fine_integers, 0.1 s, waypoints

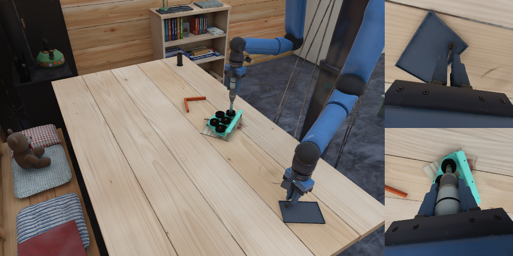R 316 -239 189, 0 0 -100, -35 94 0, 36. L 450 349 45, 1 0 -100, 0 -100 0, 13. Base. Camera 1120 783 891, -39 -70 -60, -88 48 1
31574,-23853,18871,-5534,30905,59,3615,45000,34905,4479,-31411,-68,-170,1258,0,0,0

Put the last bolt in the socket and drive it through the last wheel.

31574,-23853,19871,-5498,30903,212,0,45000,34905,3679,-31396,39,-186,1258,1,60,-1
